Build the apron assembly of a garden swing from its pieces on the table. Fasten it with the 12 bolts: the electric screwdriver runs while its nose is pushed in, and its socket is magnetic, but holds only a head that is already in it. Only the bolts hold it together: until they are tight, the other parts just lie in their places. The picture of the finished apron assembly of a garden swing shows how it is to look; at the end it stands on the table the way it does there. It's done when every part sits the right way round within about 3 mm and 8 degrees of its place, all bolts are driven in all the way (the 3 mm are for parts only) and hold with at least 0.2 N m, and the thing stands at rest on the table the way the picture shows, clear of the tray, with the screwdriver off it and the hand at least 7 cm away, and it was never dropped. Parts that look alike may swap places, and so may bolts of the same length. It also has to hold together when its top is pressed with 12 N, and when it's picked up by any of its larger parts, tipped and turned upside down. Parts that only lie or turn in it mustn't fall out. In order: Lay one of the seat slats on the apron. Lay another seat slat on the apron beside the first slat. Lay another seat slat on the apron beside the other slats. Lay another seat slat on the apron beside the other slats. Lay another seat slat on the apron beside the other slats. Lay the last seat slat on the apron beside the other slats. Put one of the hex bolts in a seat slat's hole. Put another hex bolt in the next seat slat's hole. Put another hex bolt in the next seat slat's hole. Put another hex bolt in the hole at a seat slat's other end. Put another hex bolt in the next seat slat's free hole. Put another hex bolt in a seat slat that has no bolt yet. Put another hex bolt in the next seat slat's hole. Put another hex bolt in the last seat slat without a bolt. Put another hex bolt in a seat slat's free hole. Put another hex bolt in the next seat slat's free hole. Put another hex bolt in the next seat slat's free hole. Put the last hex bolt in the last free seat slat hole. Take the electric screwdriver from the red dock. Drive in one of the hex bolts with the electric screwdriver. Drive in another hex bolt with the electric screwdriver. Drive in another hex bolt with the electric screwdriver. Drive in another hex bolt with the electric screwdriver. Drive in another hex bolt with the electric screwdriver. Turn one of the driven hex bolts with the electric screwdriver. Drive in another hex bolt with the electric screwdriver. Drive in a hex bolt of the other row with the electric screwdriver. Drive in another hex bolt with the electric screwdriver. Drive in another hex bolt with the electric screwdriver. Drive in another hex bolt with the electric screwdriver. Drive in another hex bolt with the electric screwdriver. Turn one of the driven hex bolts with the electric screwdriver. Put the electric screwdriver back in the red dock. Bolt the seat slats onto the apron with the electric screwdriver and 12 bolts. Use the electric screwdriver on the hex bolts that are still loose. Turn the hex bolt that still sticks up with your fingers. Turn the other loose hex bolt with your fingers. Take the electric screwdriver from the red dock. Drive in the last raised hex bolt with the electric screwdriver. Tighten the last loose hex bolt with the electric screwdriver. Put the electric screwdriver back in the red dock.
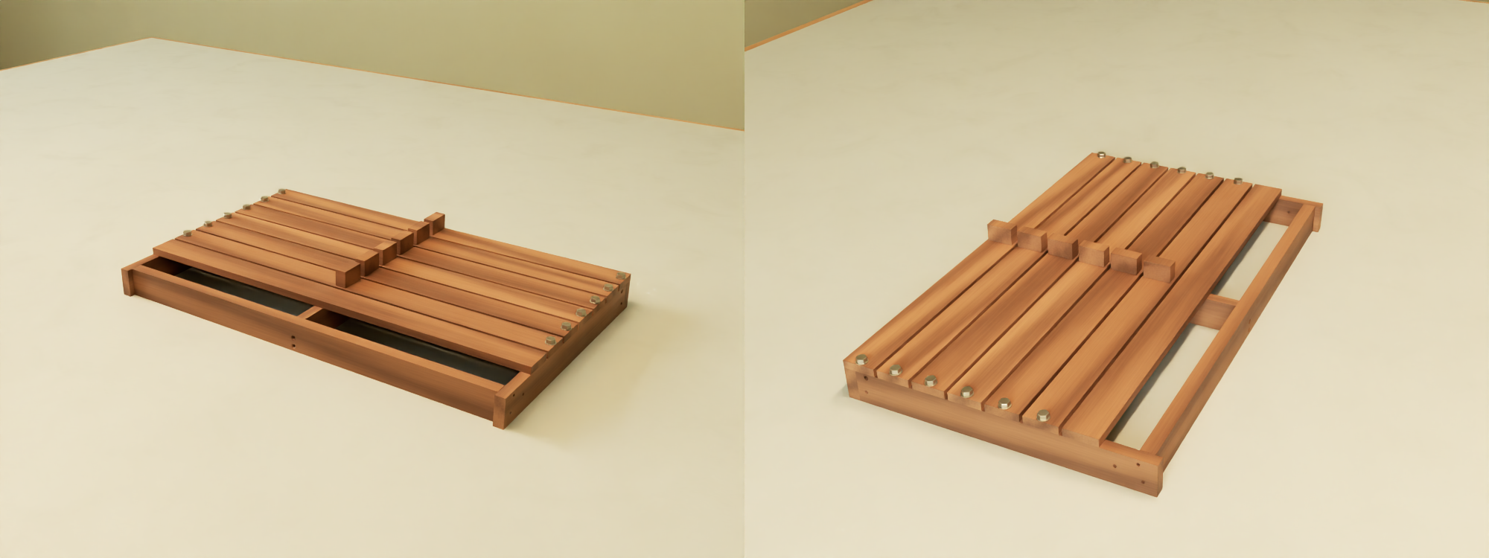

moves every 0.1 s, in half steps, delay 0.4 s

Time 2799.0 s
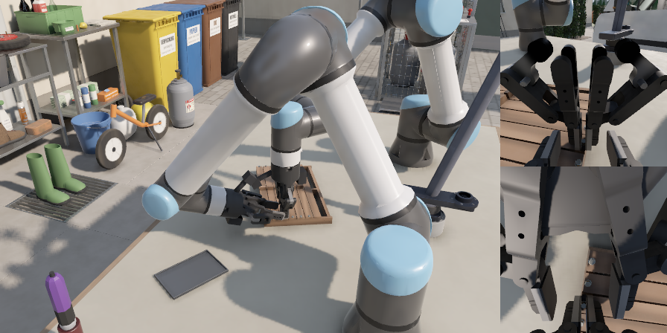C528 R521663488500600500477500597004 L516659487591534525527500404046

hold
hold
hold
hold
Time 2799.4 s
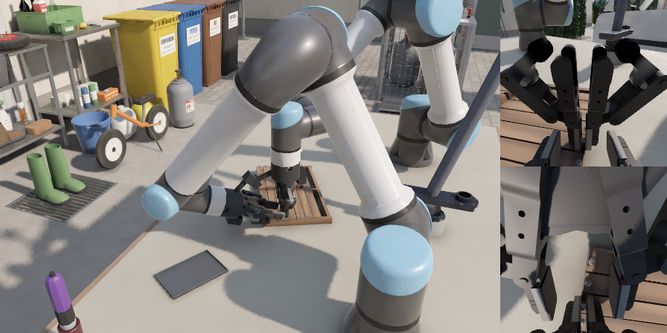C528 R521663488500600500477500597004 L516659487591534525527500404046

hold
hold
hold
hold
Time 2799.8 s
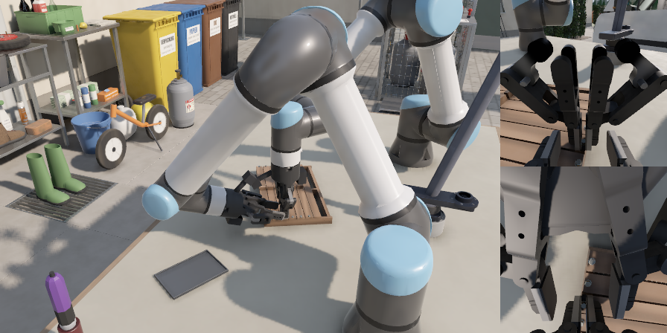C528 R521663488500600500477500597004 L516659487591534525527500404046

hold
hold
hold
hold
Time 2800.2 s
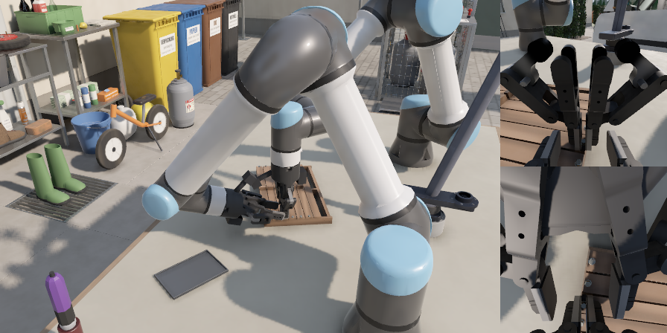C528 R521663488500600500477500597004 L516659487591534525527500404046

hold
hold
hold
hold
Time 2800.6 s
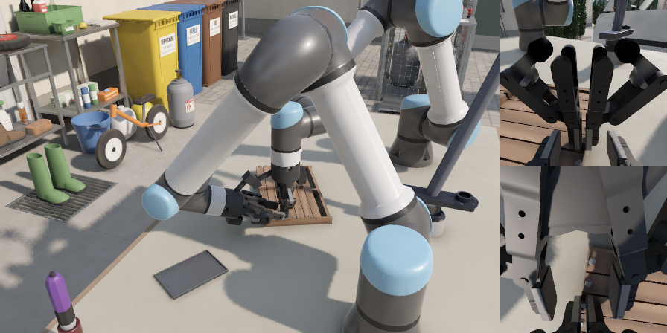C528 R521663488500600500477500597004 L516659487591534525527500404046

hold
hold
hold
hold
hold
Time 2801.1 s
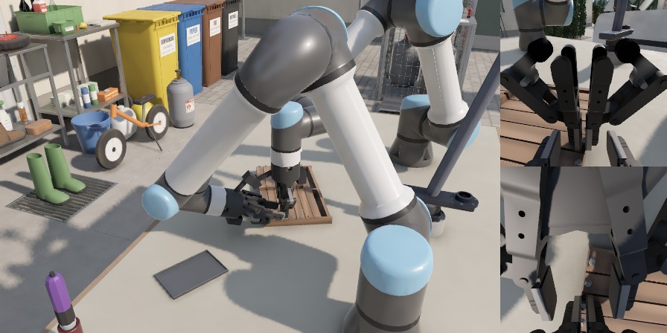C528 R521663488500600500477500597004 L516659487591534525527500404046

hold
hold
L500500500500500500520
hold
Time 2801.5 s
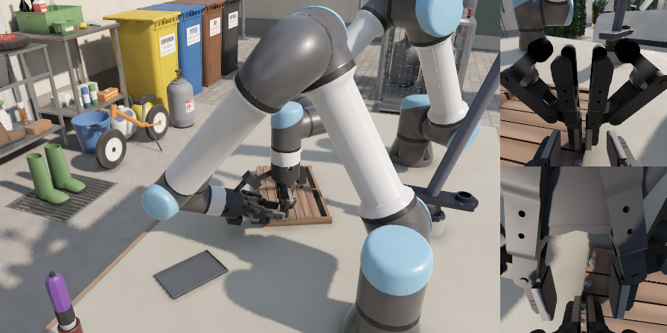C528 R521663488500600500477500597004 L516659487591534525527500404046

L499500498
hold
hold
hold
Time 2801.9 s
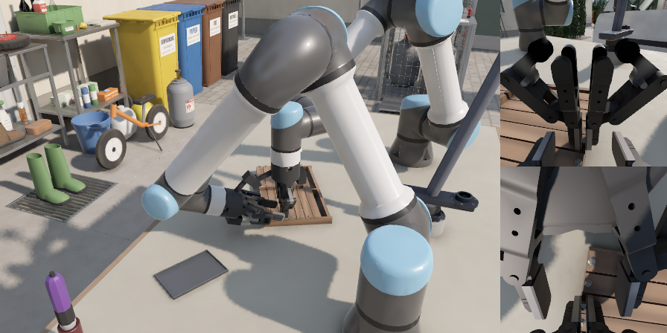C528 R521663488500600500477500597004 L516659487591534525527500404065

hold
hold
hold
hold
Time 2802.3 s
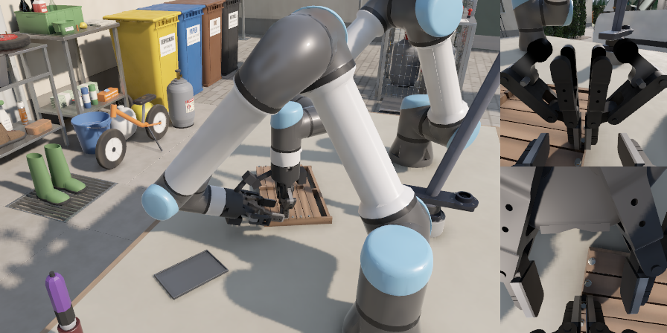C528 R521663488500600500477500597004 L516659487591534525527500404066

hold
hold
hold
L503500501
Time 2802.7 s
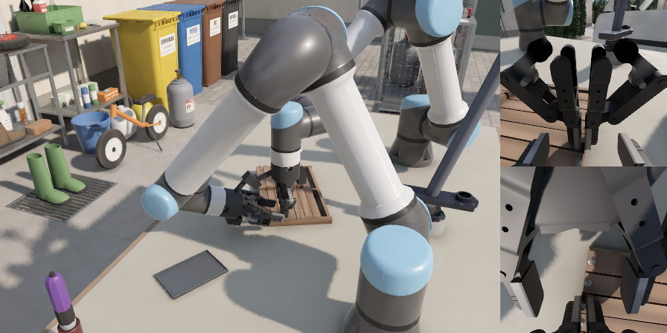C528 R521663488501600500477500597004 L516659487591534525527500404066

L506502503
L509504504
L508506502
L500500500
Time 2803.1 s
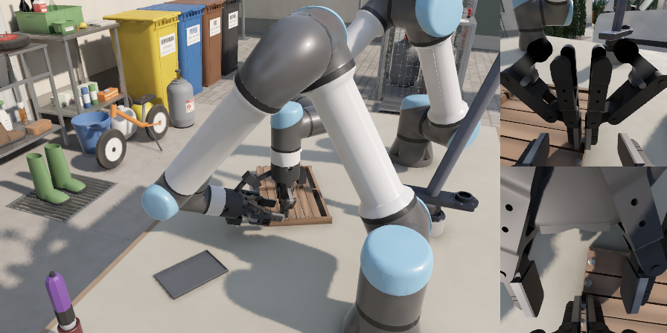C528 R521663488501600500477500597004 L516659487591534525527500404066

hold
hold
hold
hold
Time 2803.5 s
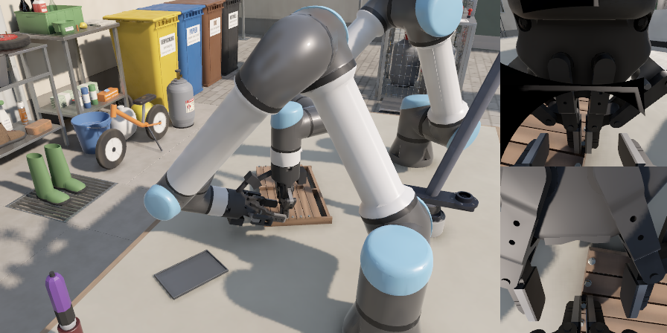C528 R521663488500600500477500597004 L517660487591534525526500404066

hold
hold
hold
hold
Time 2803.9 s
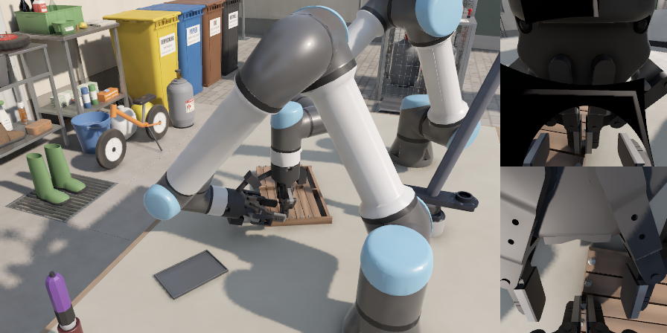C528 R521663488500600500477500597004 L517660487591534525526500404066

hold
hold
hold
hold
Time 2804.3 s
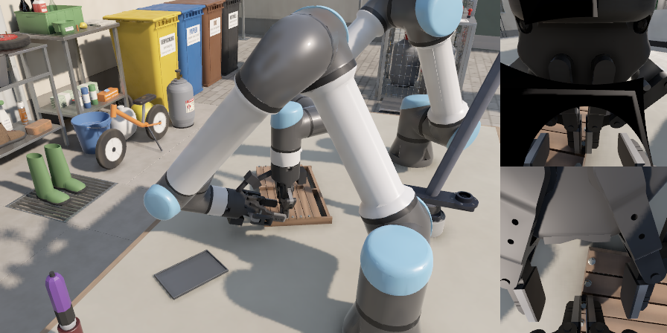C528 R521663488500600500477500597004 L517660487591534525527500404066

hold
hold
hold
hold
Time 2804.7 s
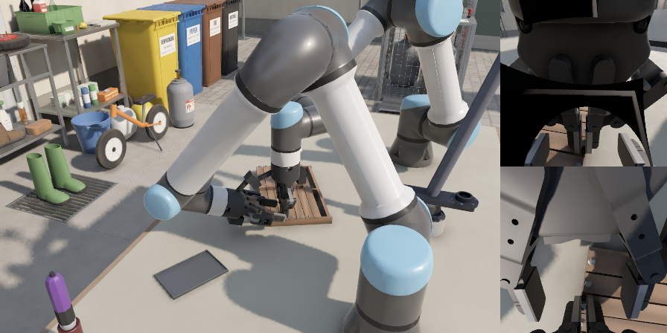C528 R521663488500600500477500597004 L517660487591534525527500404066

hold
hold
hold
hold
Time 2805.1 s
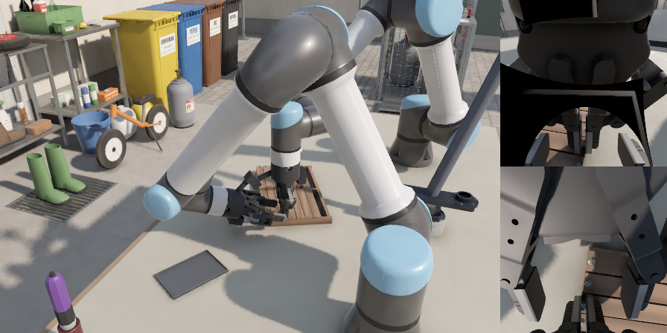C528 R521663488500600500477500597004 L517660487591534525527500404066

hold
hold
hold
hold
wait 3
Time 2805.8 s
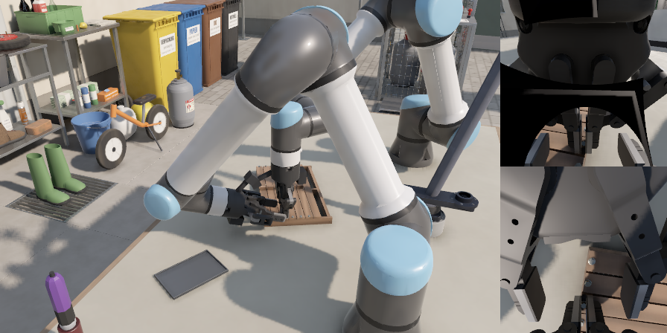C528 R521663488500600500477500597004 L517660487591534525527500404066

hold
hold
hold
hold
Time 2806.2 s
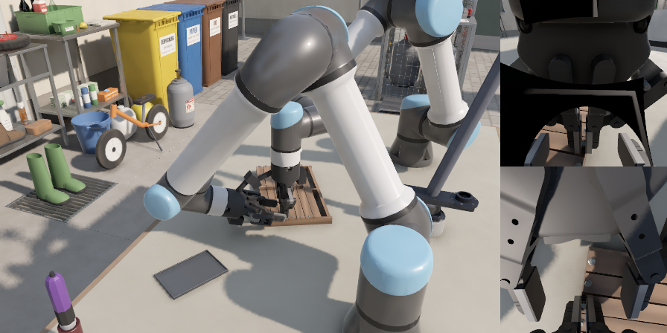C528 R521663488500600500477500597004 L517660487591534525527500404066

hold
hold
hold
hold
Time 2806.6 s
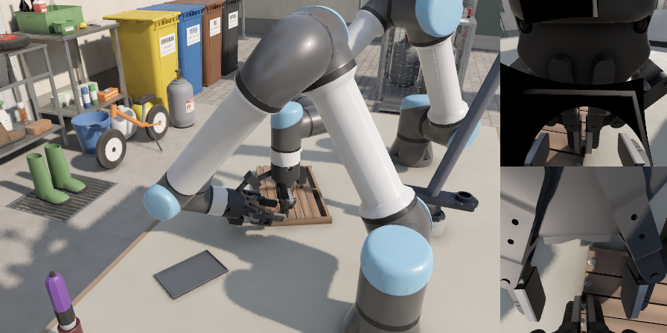C528 R521663488500600500477500597004 L517660487591534525527500404066

hold
hold
hold
hold
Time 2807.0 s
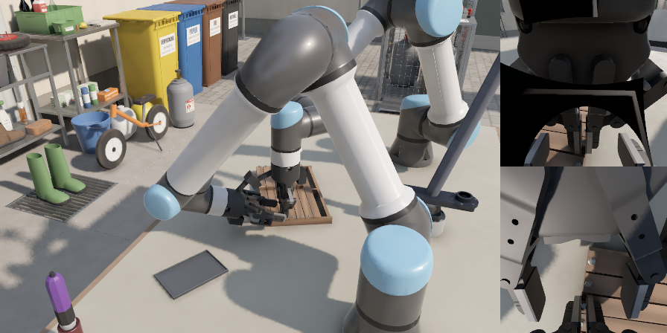C528 R521663488500600500477500597004 L517660487591534525527500404066

hold
hold
hold
hold
hold
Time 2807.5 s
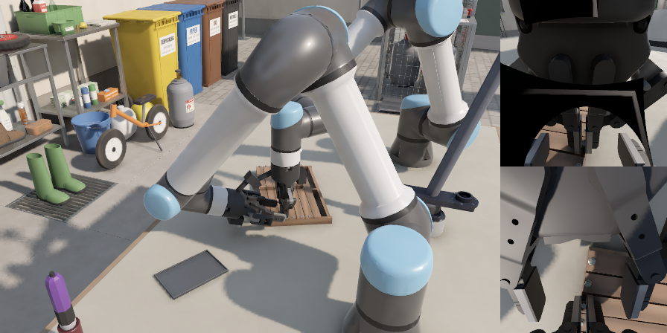C528 R521663488500600500477500597004 L517660487591534525527500404066

hold
hold
hold
hold
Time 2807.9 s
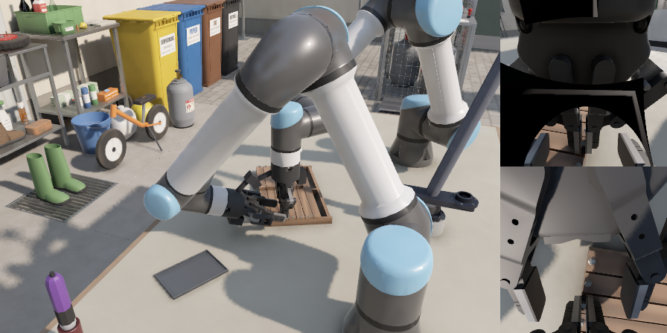C528 R521663488500600500477500597004 L517660487591534525527500404066

hold
hold
hold
hold
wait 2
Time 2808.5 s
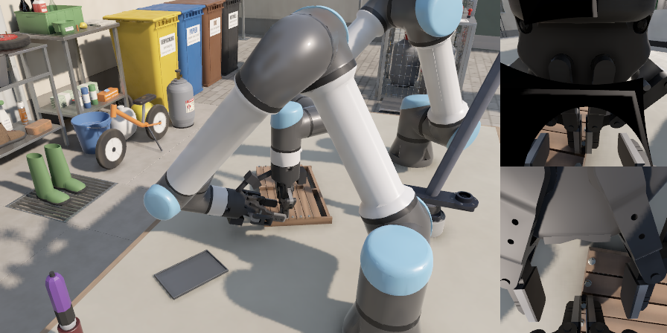C528 R521663488500600500477500597004 L517660487591534525527500404066

hold
hold
hold
hold
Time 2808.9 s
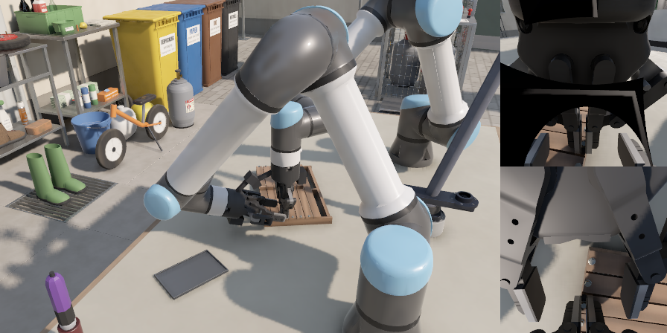C528 R521663488500600500477500597004 L517660487591534525527500404066

hold
hold
hold
L500502500
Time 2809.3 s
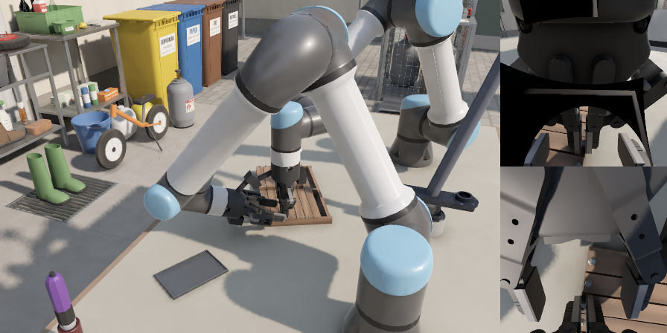C528 R521663488500600500477500597004 L517660487591534525527500404066

L497504499
L497506499
L497508499
L500510500
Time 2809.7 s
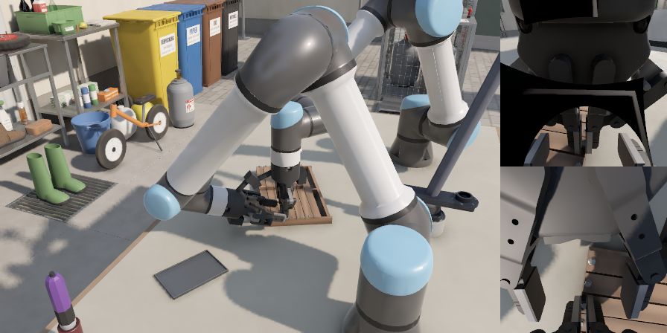C528 R521663488500600500477500597004 L517660487591534525527500404066

L500508500
L500504500
hold
hold
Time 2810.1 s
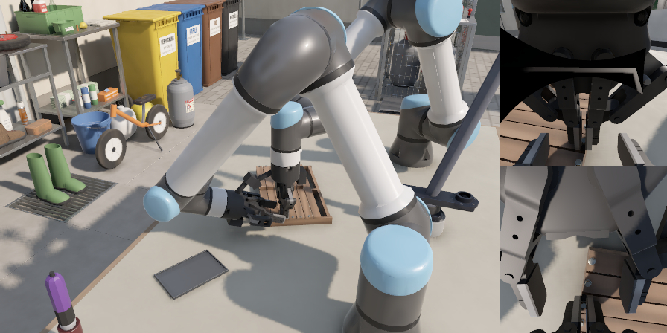C528 R521663488500600500477500597004 L517661487591534525527500404066

hold
hold
hold
hold
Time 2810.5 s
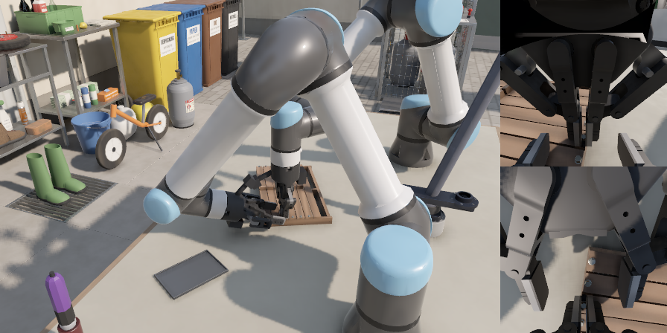C528 R521663488500600500477500597004 L517662487591534525527500404066

hold
hold
hold
hold
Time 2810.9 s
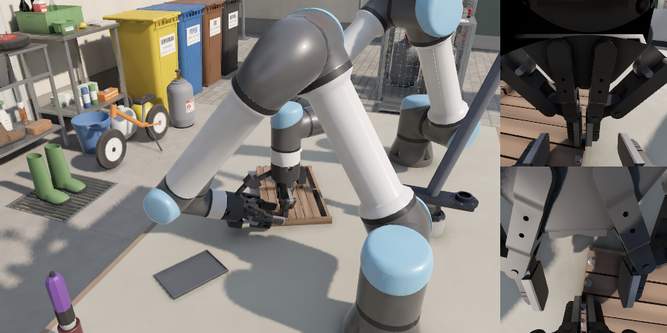C528 R521663488501600500477500597004 L517662487591534525527500404066

hold
L503500501
L505500502
L508500502
L508500502
L508500502
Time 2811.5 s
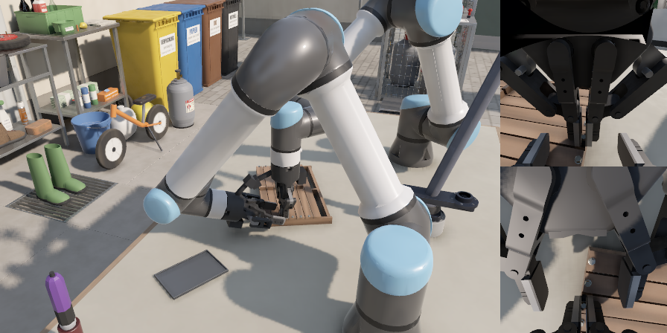C528 R521663488500600500477500597004 L517662487591534525527500404066

L505502502
L505502502
L507500501
L505500502
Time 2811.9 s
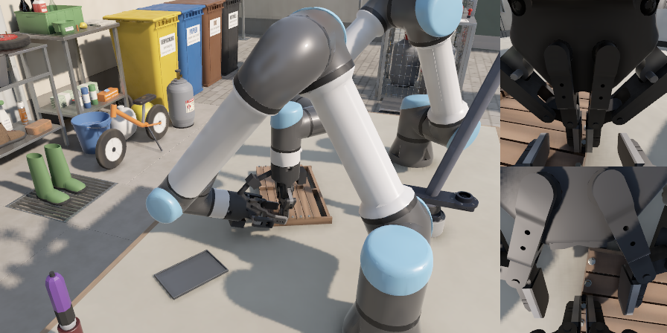C528 R521663488500600500477500597004 L519662488591534525527500404066

L504500503
hold
hold
hold
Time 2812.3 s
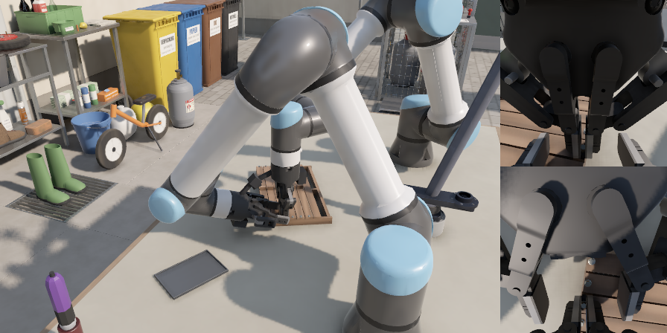C528 R521663488501600500477500597004 L520662488591534525527500404066

hold
hold
hold
hold
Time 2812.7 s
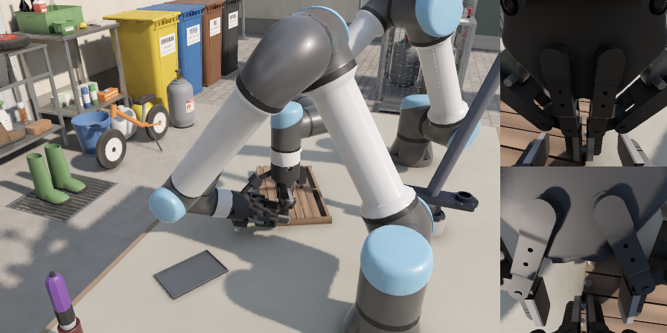C528 R521663488500600500477500597004 L520662488591534525527500404066

hold
hold
hold
hold
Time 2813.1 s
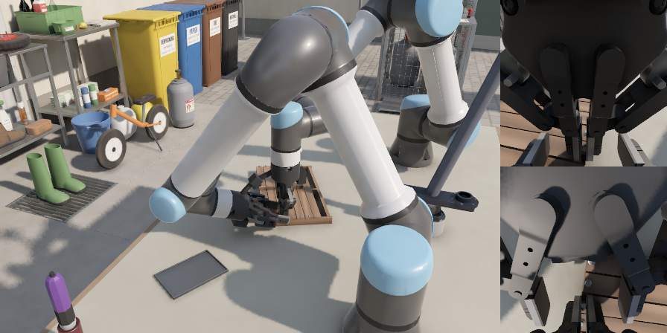C528 R521663488500600500477500597004 L520662488591534525527500404066

hold
hold
hold
hold
hold
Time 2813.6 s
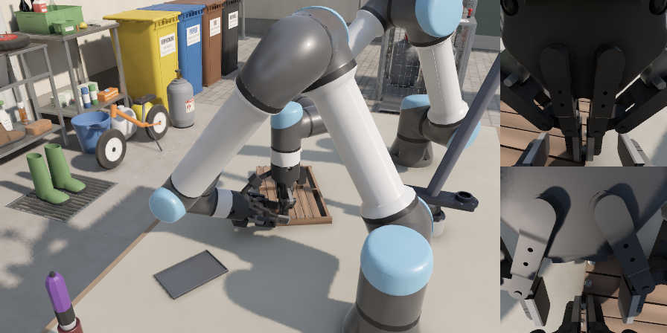C528 R521663488501600500477500597004 L520662488591534525527500404066

hold
hold
hold
hold
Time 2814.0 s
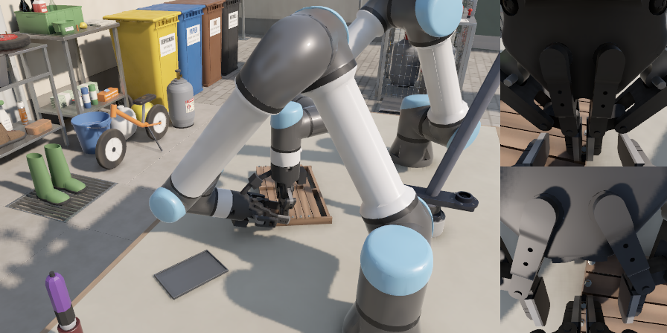C528 R521663488500600500478500597004 L520662488591534525527500404066

hold
hold
hold
hold
hold
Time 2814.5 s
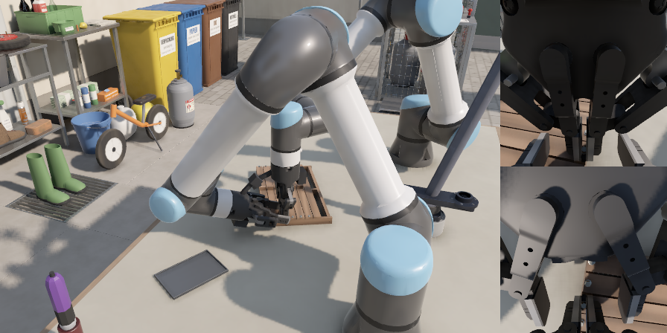C528 R521663488500600500477500597004 L520662488591534525527500404066

hold
hold
hold
hold
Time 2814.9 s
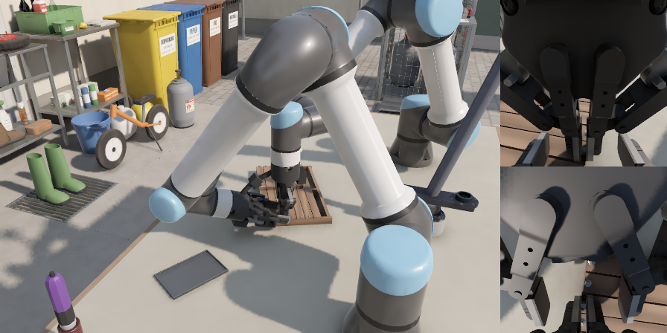C528 R521663488500600500477500597004 L520662488591534525527500404066

hold
hold
hold
hold
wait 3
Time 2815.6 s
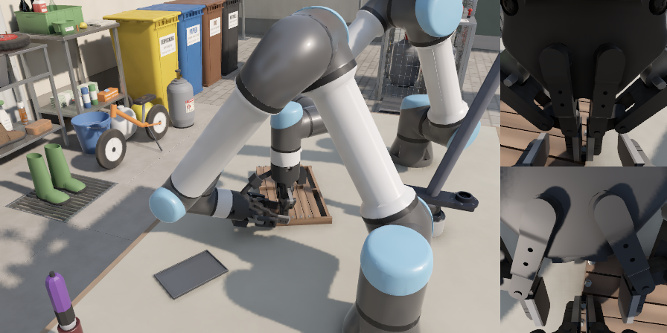C528 R521663488501600500477500597004 L520662488591534525527500404066

hold
hold
hold
hold
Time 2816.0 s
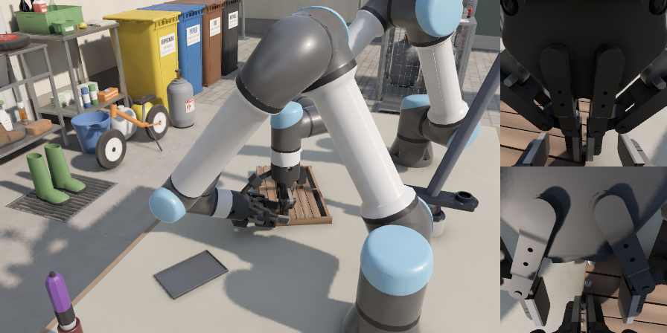C528 R521663488500600500478500597004 L520662488591534525527500404066

hold
hold
hold
hold
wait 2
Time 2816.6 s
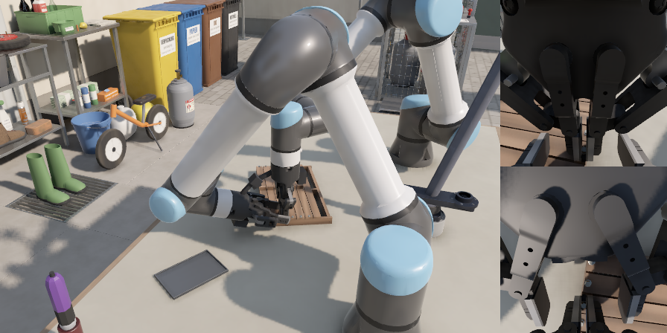C528 R521663488500600500477500597004 L520662488591534525527500404066

hold
hold
hold
hold
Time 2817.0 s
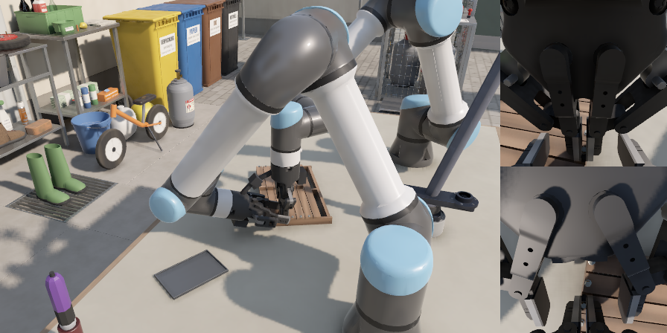C528 R521663488500600500477500597004 L520662488591534525527500404066

hold
hold
hold
hold
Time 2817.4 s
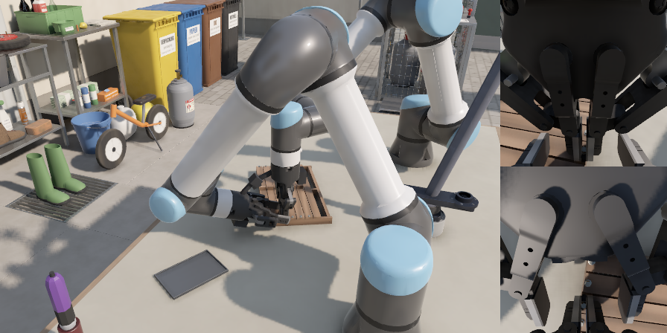C528 R521663488500600500477500597004 L520662488591534525527500404066

hold
hold
hold
hold
hold
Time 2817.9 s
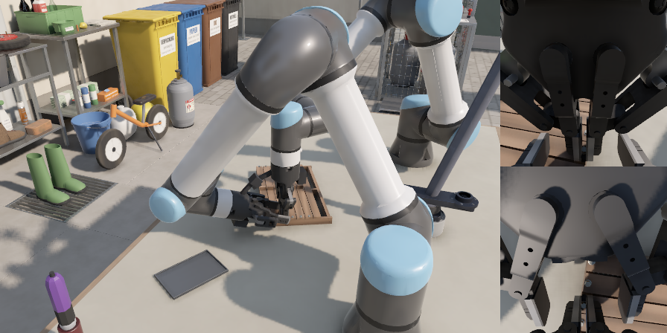C528 R521663488500600500477500597004 L520662488591534525527500404066

hold
hold
hold
hold
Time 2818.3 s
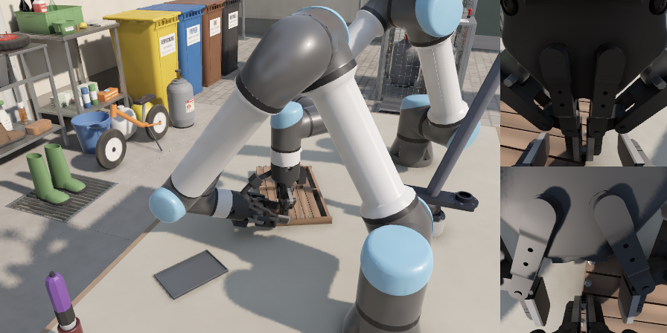C528 R521663488500600500477500597004 L520662488591534525527500404066

hold
L500500500500500500492
hold
hold
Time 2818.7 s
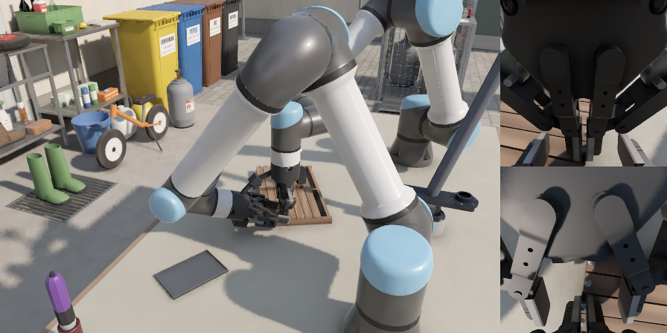C528 R521663488500600500477500597004 L520662488591534525527500404066

hold
hold
hold
hold
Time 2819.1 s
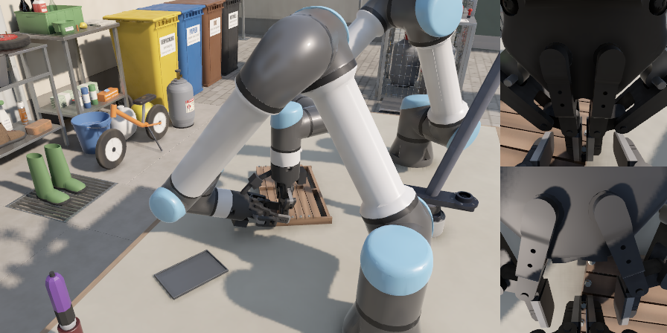C528 R521663488500600500477500597004 L520662488591534525527500404058

hold
hold
hold
hold
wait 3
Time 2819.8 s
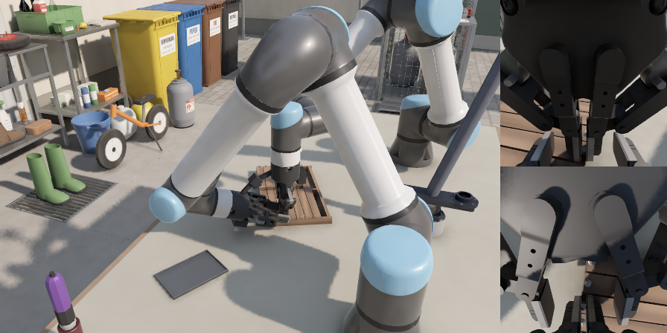C528 R521663488500600500477500597004 L520662488591534525527500404058

hold
L500500500500500500492
hold
hold
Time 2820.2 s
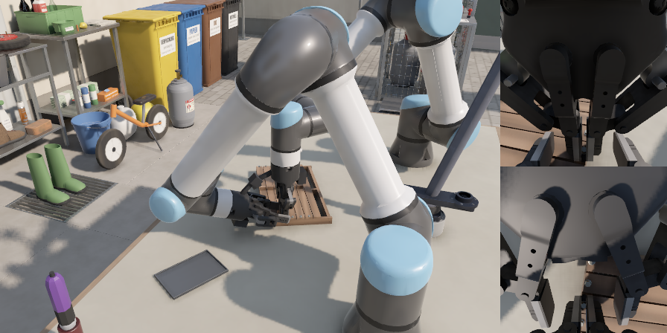C528 R521663488500600500477500597004 L520662488591534525527500404058

hold
hold
hold
hold
